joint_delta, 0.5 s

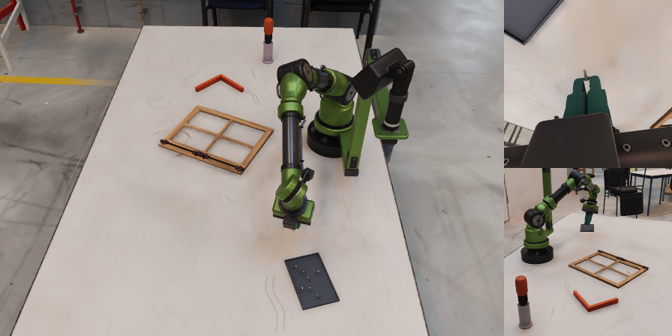R joints -51 52 38 73 -59 105 -18, 140 421 77, -10 -37 -92, 96 -26 0, 6. Camera 219 1229 1043, 3 -72 -69, -100 -4 -1

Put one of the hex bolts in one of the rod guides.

R546518384484413740252494
